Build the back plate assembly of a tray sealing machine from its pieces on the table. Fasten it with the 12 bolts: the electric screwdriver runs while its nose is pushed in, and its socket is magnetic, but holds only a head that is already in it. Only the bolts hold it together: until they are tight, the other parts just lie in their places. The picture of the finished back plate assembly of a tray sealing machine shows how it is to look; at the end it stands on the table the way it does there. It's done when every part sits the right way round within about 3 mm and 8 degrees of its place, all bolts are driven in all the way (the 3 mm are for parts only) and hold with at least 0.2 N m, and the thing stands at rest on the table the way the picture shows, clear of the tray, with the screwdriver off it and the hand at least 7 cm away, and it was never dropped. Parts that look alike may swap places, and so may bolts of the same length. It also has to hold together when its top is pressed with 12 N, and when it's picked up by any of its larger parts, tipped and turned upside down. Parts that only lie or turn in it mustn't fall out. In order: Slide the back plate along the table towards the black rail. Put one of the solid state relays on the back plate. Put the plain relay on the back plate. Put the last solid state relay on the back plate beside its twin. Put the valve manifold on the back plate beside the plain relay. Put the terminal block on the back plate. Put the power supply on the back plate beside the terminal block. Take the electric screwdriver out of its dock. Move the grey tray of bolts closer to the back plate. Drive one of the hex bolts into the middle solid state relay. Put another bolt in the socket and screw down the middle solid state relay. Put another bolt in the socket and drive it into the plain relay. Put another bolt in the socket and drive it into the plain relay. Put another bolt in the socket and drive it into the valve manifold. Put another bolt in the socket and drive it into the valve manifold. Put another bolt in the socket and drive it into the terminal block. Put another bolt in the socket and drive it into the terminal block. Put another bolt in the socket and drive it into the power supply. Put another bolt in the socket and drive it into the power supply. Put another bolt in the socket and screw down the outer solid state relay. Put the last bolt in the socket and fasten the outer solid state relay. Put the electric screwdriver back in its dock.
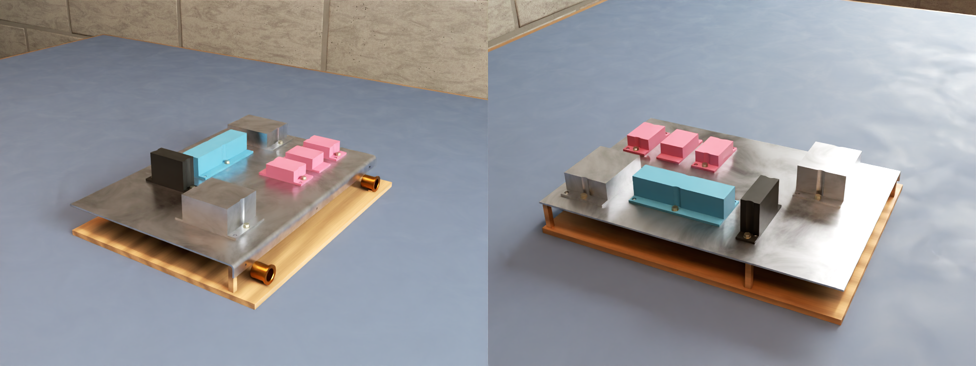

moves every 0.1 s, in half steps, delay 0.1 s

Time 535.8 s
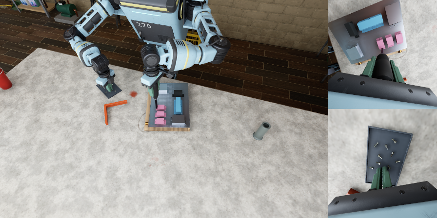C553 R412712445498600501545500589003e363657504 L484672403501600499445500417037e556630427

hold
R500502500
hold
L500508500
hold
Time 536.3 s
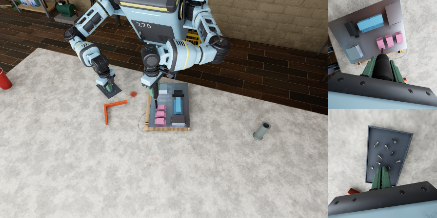C553 R412712445498600500545500589002e363657504 L484672403501600499445500416037e556630427

hold
hold
hold
hold
hold
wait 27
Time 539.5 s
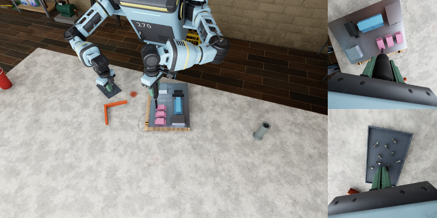C553 R412712445498600500545500589002e363657504 L484672403501600499445500417037e556630427

hold
hold
hold
hold
hold
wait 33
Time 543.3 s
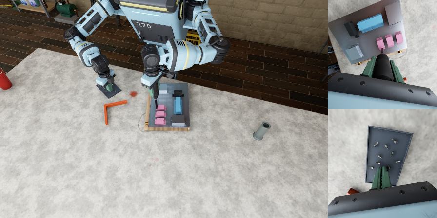C553 R412712445498600500545500589002e363657504 L484672403501600499445500417037e556630427

hold
R500500500 L500506500
R501496498 L500502500
R507488498498500493500 L500496500
R514482495493500486500 L498488499
R522482494485502477500 L496476501
R533480492480502468500 L493458504e492472498
R542480490476502458500 L484452512e490458497
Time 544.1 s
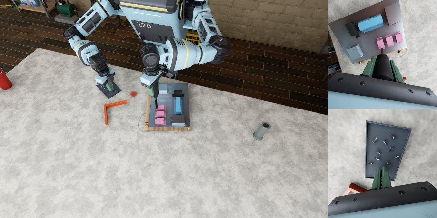C553 R415709444508600495545501589002e362658507 L484669402501600500445500417037e555629426

R549480488474502452500e480522551 L475454518
R551482489472502449500 L463460530e471460499
R549478486470502449500 L454462542e467456500
R549480486472502449500 L447472552
R551478487473502447500 L443476557
